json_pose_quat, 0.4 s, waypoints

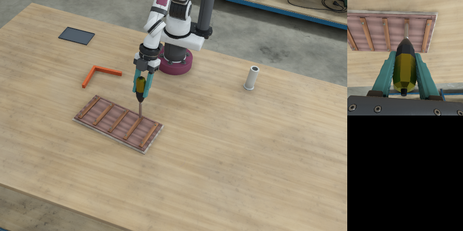R 397 -12 932, 29 -7 -95, 22 97 0, 33. Camera 1196 291 1781, -65 -14 -75, -31 95 9
{"arm": {"position": [0.397, -0.012, 0.932], "rotation": [0.150, 0.111, 0.982, -0.018], "gripper": 0.033}}

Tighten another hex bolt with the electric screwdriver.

{"arm": {"position": [0.398, -0.013, 0.928], "gripper": 0.023}}
